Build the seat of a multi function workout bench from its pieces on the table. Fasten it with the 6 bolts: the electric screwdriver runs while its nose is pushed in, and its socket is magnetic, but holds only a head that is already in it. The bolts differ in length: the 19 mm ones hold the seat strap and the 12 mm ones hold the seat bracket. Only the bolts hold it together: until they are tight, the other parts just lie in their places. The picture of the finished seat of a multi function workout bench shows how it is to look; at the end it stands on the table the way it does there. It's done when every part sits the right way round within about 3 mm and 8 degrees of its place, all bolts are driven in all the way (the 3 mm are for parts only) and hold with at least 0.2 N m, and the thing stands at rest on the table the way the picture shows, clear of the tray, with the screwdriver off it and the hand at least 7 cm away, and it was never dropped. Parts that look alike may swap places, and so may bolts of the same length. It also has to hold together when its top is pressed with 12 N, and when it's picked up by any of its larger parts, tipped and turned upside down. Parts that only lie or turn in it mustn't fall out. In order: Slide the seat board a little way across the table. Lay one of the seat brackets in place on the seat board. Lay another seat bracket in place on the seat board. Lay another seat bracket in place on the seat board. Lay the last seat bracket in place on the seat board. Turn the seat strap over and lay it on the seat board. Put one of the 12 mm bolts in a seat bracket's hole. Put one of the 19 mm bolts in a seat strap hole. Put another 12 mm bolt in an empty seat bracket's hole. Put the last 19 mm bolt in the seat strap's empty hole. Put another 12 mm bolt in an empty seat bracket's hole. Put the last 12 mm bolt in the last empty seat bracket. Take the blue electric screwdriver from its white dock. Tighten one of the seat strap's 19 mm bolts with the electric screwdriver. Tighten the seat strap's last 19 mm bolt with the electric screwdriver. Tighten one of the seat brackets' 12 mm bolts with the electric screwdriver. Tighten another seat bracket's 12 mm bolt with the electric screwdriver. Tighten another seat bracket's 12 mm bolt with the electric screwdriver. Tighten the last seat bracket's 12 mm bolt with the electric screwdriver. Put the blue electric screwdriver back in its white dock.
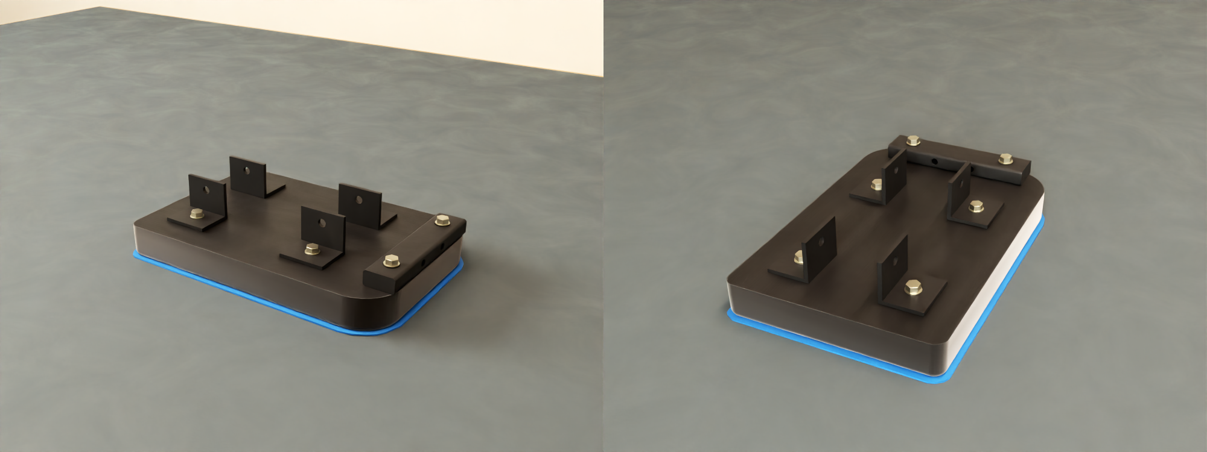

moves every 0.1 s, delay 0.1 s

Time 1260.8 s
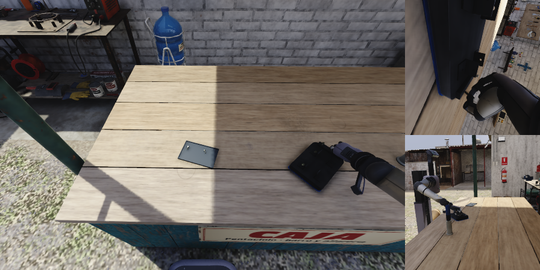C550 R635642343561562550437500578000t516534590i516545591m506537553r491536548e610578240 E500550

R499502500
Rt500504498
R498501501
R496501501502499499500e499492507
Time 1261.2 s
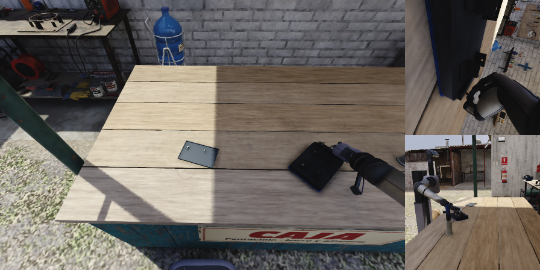C550 R635643343561562550437500578000t515534590i516545591m506537553r491536548e610578241 E500550

R498500500503500497500e498485510
R499500500505500495500e497479515
R501499499507501492500e496474518
R500500499509501491500e496472520
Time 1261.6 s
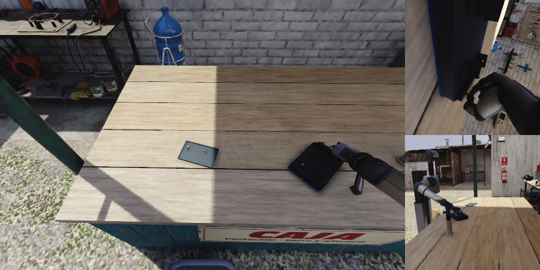C550 R635643343561561550436501577000t515533590i516545591m506537553r491536548e609578241 E500550

R499500498511501489500e495471522
R499501497513501487500e495470524
R498502496514502487500e495468526
R497502496515502490500e494465528
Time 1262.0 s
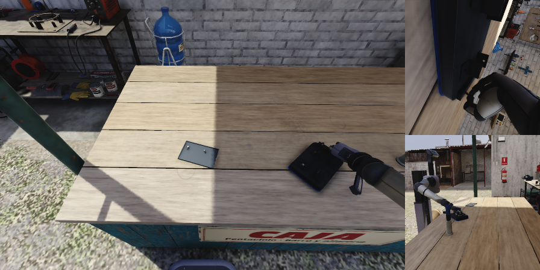C550 R635639348564558551436504576000t515533590i516545591m506537553r491536548e610576245 E500550

R497502496515502492500e494460532
R496503496e494458534
R497504496e494455536
R497505496e494454537
